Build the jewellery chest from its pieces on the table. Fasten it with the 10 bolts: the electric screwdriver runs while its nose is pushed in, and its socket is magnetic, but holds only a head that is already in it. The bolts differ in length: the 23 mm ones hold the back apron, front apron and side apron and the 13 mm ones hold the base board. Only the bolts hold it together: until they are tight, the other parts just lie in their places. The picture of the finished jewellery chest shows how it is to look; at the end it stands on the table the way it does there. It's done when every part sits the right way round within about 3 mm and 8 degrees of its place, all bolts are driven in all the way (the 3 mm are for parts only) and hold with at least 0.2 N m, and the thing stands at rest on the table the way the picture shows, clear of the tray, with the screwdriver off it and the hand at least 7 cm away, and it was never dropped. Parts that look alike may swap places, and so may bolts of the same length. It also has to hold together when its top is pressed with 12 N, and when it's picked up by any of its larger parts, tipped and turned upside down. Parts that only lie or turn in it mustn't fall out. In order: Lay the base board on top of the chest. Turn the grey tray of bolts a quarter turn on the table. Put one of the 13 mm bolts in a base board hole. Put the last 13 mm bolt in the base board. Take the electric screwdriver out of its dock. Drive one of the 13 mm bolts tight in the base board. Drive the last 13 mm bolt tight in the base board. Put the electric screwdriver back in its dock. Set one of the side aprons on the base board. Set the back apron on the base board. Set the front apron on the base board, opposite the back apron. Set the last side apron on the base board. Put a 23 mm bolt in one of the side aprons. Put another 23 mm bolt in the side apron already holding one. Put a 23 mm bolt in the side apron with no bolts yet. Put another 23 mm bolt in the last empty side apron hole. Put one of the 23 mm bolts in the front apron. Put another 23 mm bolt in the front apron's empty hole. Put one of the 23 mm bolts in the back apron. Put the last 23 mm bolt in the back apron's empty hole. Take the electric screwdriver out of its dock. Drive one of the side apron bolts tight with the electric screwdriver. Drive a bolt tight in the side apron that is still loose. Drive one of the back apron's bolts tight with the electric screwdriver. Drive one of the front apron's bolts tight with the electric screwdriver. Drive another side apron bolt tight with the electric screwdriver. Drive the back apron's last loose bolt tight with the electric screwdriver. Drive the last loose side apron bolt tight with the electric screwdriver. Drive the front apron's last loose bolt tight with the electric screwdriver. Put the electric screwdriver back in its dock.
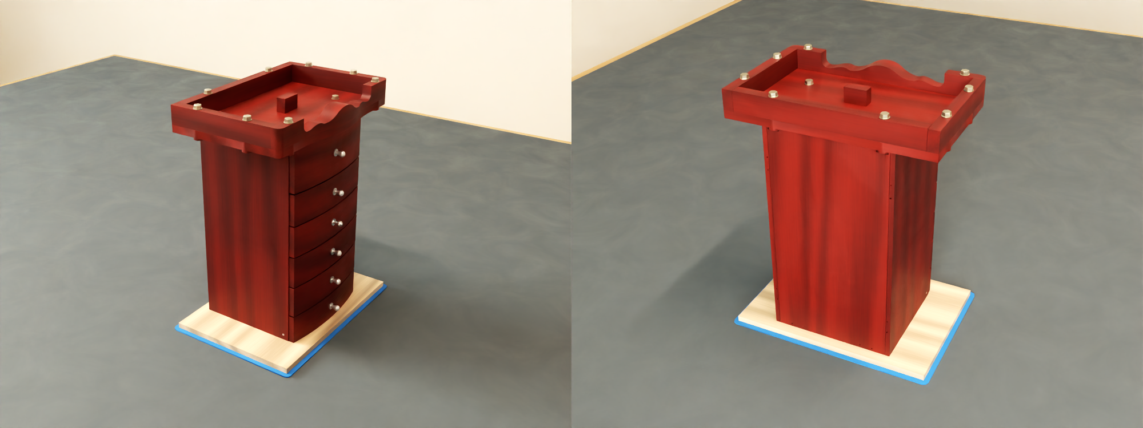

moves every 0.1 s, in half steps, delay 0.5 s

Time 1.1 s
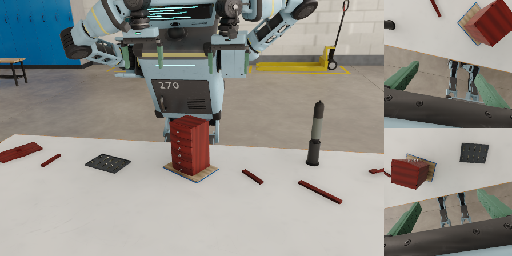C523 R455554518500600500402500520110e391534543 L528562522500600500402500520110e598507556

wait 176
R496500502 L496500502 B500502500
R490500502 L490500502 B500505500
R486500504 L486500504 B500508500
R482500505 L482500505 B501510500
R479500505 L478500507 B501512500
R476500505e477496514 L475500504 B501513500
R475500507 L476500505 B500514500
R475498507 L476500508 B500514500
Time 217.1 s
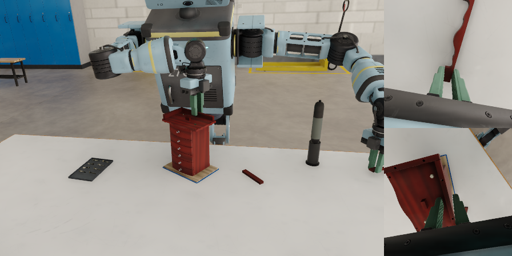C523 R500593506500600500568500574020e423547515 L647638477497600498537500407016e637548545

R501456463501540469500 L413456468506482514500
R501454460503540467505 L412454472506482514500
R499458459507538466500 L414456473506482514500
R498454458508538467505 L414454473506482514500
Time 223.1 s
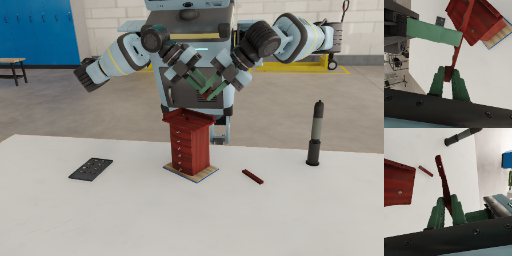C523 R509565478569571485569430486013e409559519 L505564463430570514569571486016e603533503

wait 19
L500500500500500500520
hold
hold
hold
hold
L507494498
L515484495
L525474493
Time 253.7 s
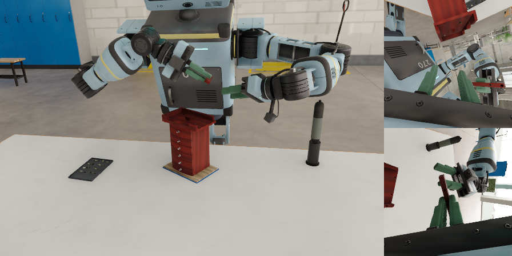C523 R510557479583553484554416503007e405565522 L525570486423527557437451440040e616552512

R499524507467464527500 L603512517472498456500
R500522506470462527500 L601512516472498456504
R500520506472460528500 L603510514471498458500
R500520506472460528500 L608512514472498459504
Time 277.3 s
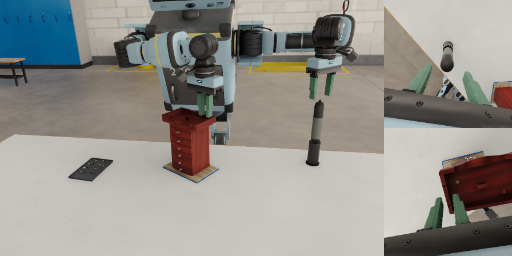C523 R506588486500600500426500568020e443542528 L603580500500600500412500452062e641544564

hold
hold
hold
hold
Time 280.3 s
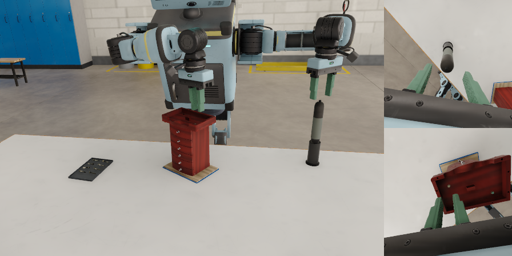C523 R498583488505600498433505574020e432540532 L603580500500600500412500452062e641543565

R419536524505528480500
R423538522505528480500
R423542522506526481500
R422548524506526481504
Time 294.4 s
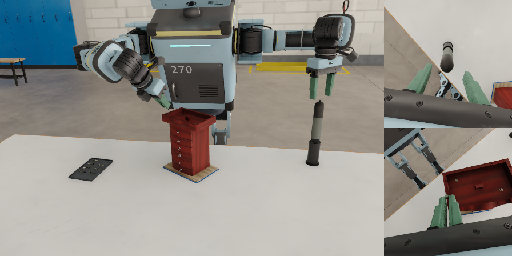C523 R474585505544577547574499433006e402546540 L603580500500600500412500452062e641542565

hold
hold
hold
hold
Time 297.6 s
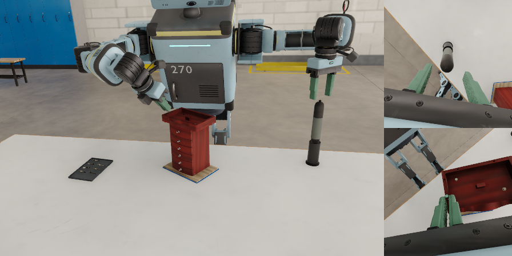C523 R474588506543577547574499433006e402547540 L603580500500600500412500452062e641542565

hold
R500502500
hold
hold
hold
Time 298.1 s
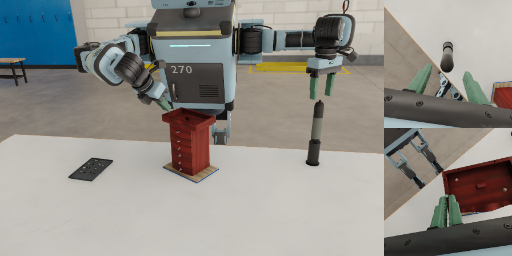C523 R474588506543577547574499433006e401547540 L603580500500600500412500452062e641542565

hold
hold
hold
hold
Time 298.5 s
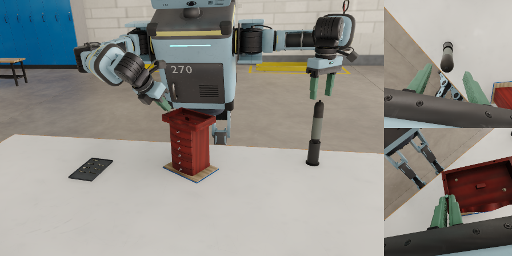C523 R474588506544576548574499433006e402548540 L603580500500600500412500452062e641542565

hold
R499502501
hold
hold
R499504499
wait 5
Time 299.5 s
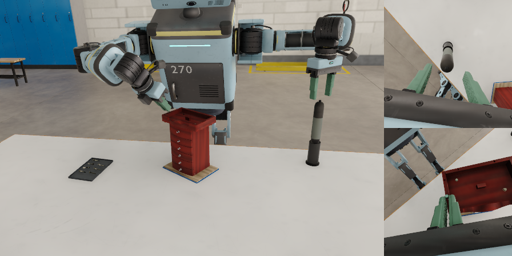C523 R474588506544576548574499433006e401548540 L603580500500600500412500452062e641542565

R500502500
R499502501
R499500501
hold
R500498500
hold
R499500499
hold
R499502499
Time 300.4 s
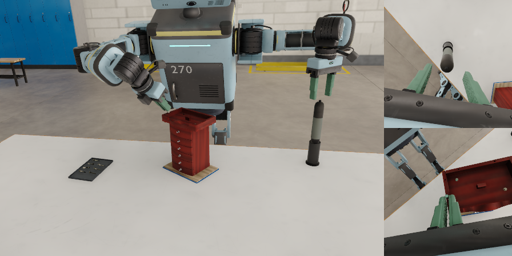C523 R474588506544576548574499433006e401548540 L603580500500600500412500452062e641543565

R500502500
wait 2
R501500501
R500500503
R500500503
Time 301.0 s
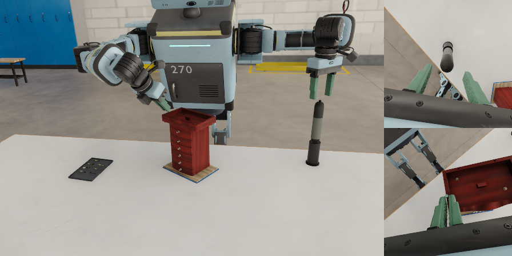C523 R474588506543577547574499433006e401547540 L603580500500600500412500452062e641542565

R503502503
hold
hold
hold
hold
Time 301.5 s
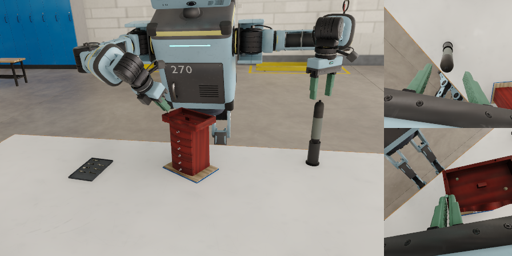C523 R474588506543577547574499433006e401548540 L603580500500600500412500452062e641542565

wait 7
R503504503
hold
hold
R503504503
hold
R504504501
R504504501
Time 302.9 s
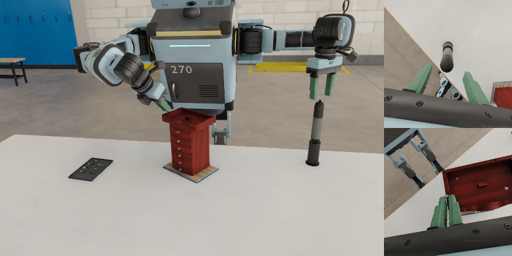C523 R474588506543577547574499433006e401548540 L603580500500600500412500452062e641542565

R503504503
hold
hold
hold
hold
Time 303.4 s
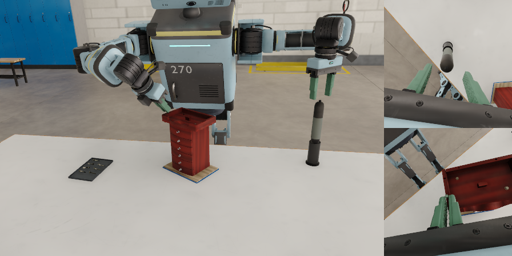C523 R474589506543577547574499433006e401548540 L603580500500600500412500452062e641542565

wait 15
R503502503500500500514
R502502504500500500509
hold
R499490499
R498476496
R498466496
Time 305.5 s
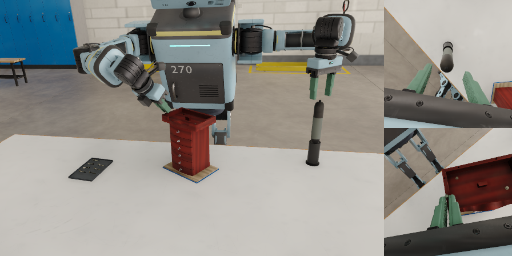C523 R474589506543577547574499433006e401548540 L603580500500600500412500452062e641542565

R496462496
R489468498502502504500
R479482497502504510504
R461502495500506521500
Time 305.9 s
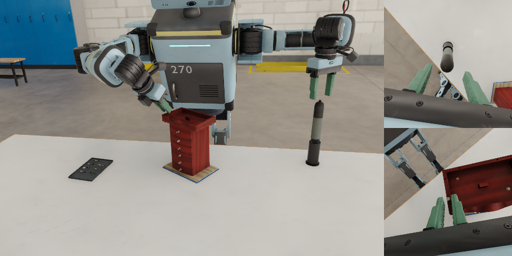C523 R474589507543577547574499433015e401548540 L603580500500600500412500452062e641543565

R445520496500510533500
R429534498498516541500
R418544501497518545500e475476515
R415548502494520548500
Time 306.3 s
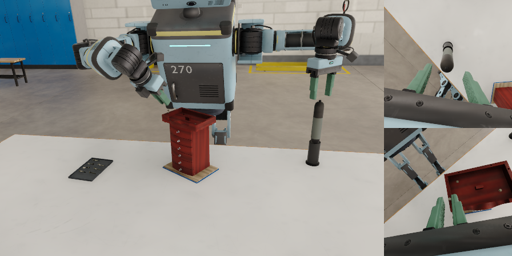C523 R473581506543577547574500433015e401544540 L603580500500600500412500452062e641542565

R416550500493520550500
R419552497491520549500
R418552496490522547500
R417552493487522547500
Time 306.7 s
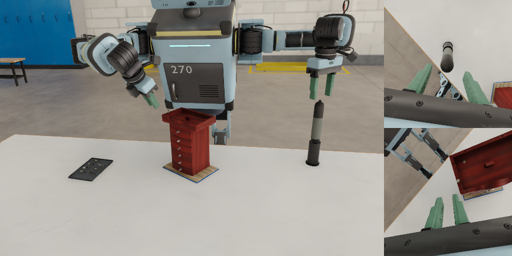C523 R461585505528585544566516427019e398540542 L603580500500600500412500452062e641542565

R419552494484522548504
R422552497483520546500
R422554500481520545500
R421554501478520545500
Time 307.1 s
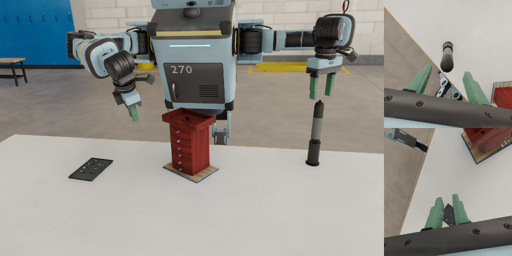C523 R442596505501593537544533417019e394536545 L603580500500600500412500452062e641543565

R422554503477520544500
R428556502475518542500e504514496
R431560502474518541503
R443558497475514537500
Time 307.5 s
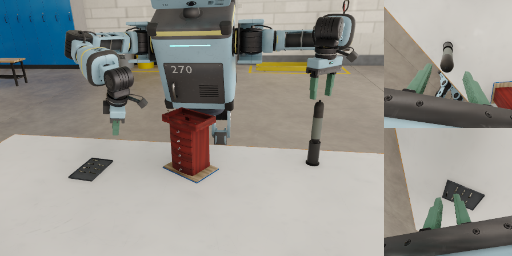C523 R424608504473592528517534407023e392537546 L603580500500600500412500452062e641542565

R457554494480510531496
R473544494488506519500e508548497
R489536498495502506500
R496522499
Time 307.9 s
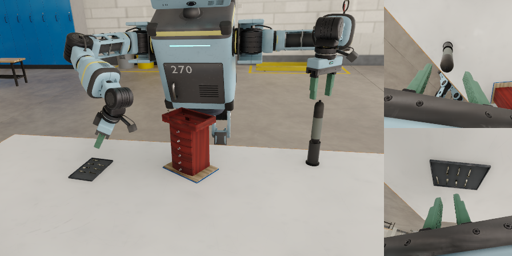C523 R407620504447582519493518402023e391540546 L603580500500600500412500452062e641543565

R501508499
R503502500500500500500
hold
hold
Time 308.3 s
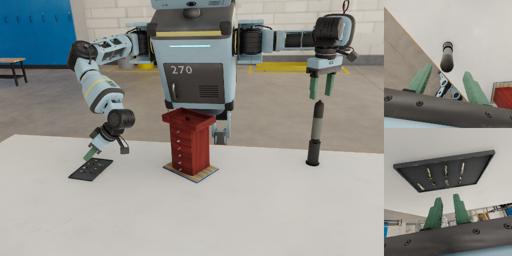C523 R397632503431571513482501402022e394549544 L603580500500600500412500452062e641543565

hold
hold
hold
hold
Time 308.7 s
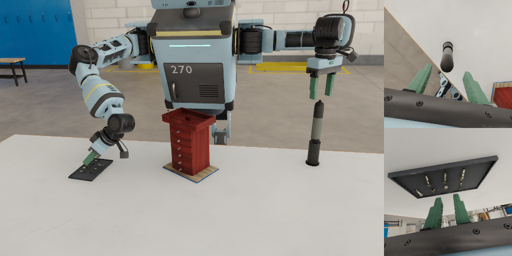C523 R396635503431571513482500402022e394551544 L603580500500600500412500452062e641542565

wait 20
R500500500500500500493
R496506499
R490516499500498500500
R492520500500496500500
R496516502
R499512501
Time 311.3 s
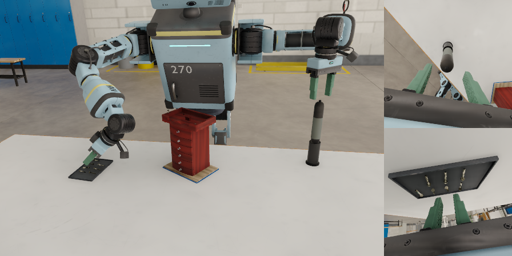C523 R396635503431571513482500402021e394551544 L603580500500600500412500452062e641542565

R500510500500500500503
R501508499
R503508500500500500495e499514501
hold
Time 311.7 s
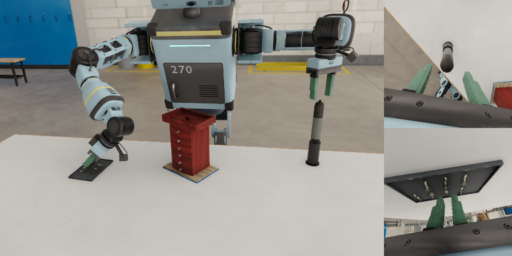C523 R395638503431571512484500401015e394553544 L603580500500600500412500452062e641542565

hold
R500502500500500500487
hold
hold
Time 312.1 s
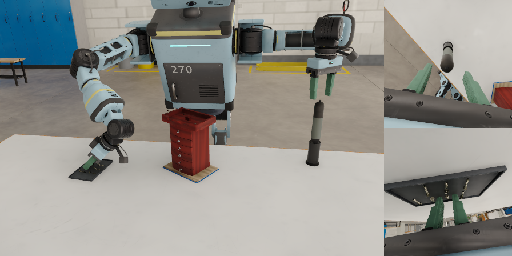C523 R395640503430571512484500401018e395554544 L603580500500600500412500452062e641542565

hold
hold
hold
hold
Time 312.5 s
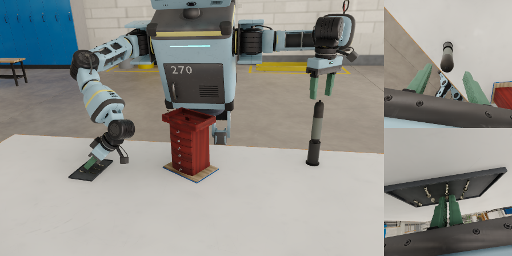C523 R395641503430571512484500401006e394556545 L603580500500600500412500452062e641543565

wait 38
R499488499
R500472500
R509456502505498491500
R524448506512494484500
R547444507520490475500
R567442512526484465500
R580442513526482459500
R585444510525482458500
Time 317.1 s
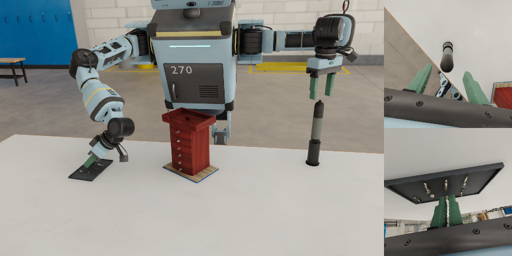C523 R395638503430571512484500401006e393554545 L603580500500600500412500452062e641543565

R590444511525480458500
R591442512523480456500
R593442514522480455500
R594440515520478454500
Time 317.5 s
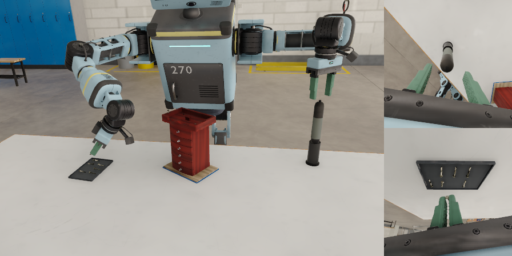C523 R405626505444581517494516402006e390546547 L603580500500600500412500452062e641543565

R593442514517478454500
R593444511515480454500
R592444508513480453500
R591442509512480451500
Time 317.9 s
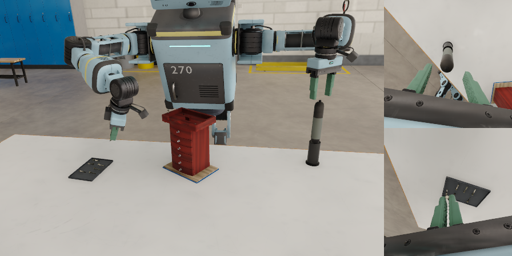C523 R425613507469591526516532407006e390542547 L603580500500600500412500452062e641543565

R590444511509480451500e519504488
R591446512507480453500
R588448512506482454500
R583454510503484457500
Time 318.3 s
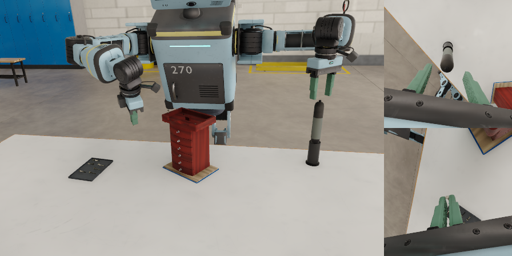C523 R446599510496593536543534416006e393541545 L603580500500600500412500452062e641543565

R564474507501490469500
R546498506500494479500
R524514503501496487500
R510524501
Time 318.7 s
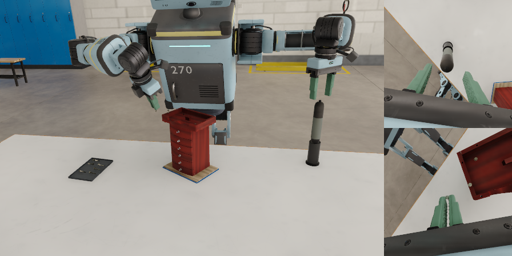C523 R466587513523587544566519427006e397542542 L603580500500600500412500452062e641543565

R501518499
hold
hold
R500502500
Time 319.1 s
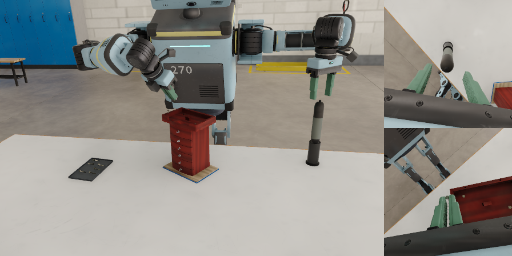C523 R481581515540578548575503434006e402546540 L603580500500600500412500452062e641543565

hold
hold
hold
hold
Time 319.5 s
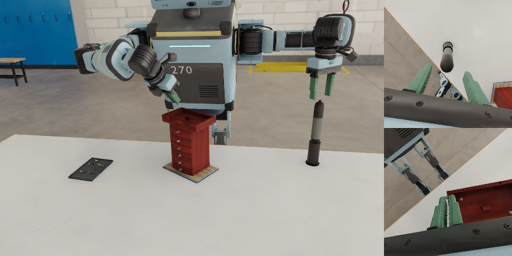C523 R482584515541577549576501435006e402549540 L603580500500600500412500452062e641543565

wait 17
R500502500
R499508501
R499512501
R499512501
R500508500
R500506500
R500504500
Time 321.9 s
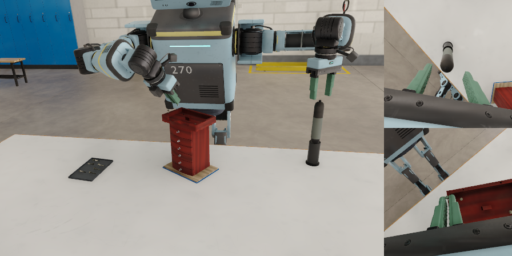C523 R482585515541577549576501435006e402549540 L603580500500600500412500452062e641543565

R500504500
R499502501
hold
R499502499
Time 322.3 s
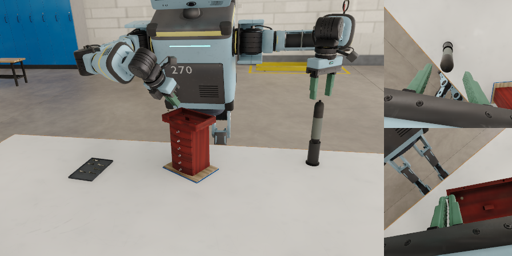C523 R482587515541577549576501435006e402550540 L603580500500600500412500452062e641543565

R498502496
R500502497
R503504500
hold
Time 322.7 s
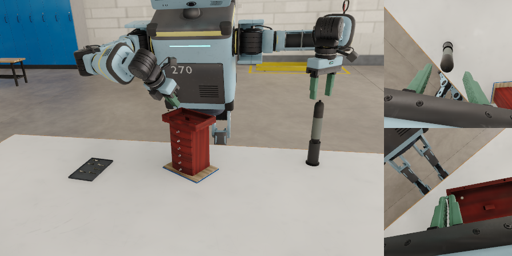C523 R482587515541577549576501435006e402550540 L603580500500600500412500452062e641543565

R503504503
R501504501
hold
R500504500
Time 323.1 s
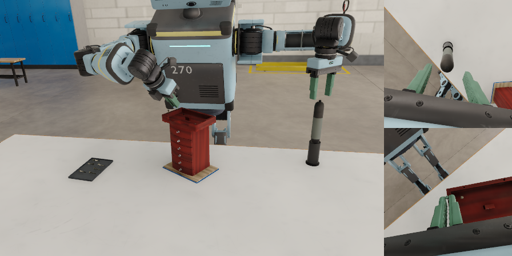C523 R481587515541577549576501435006e402550540 L603580500500600500412500452062e641543565

hold
hold
hold
hold
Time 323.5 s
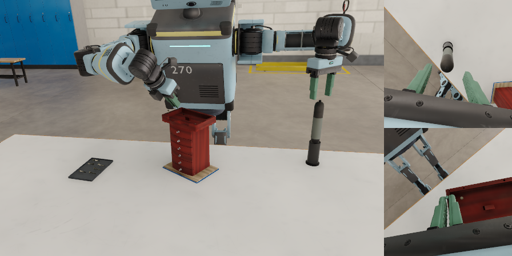C523 R482588515541577549576501435006e402550540 L603580500500600500412500452062e641543565

hold
hold
hold
hold
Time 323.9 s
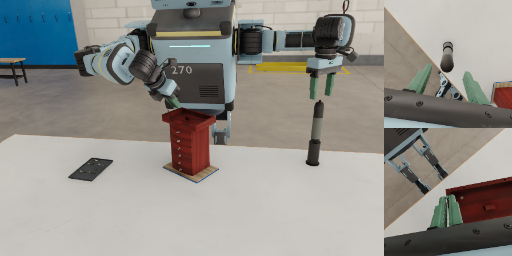C523 R482588515541577549576501435006e402551540 L603580500500600500412500452062e641543565

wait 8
R501504499
R501506499500500500514
R500504500500500500509
hold
R500500500
R500498500
R500484500
R497470500
